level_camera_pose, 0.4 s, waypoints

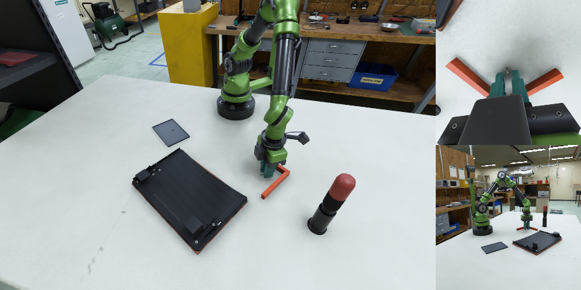R 144 526 430, 1 100 1, -27 0 96, 17. Camera 542, -2 69 73, 100 2 0
R536632358501600501473500596017

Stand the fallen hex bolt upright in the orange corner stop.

R536633358501600501473500596010
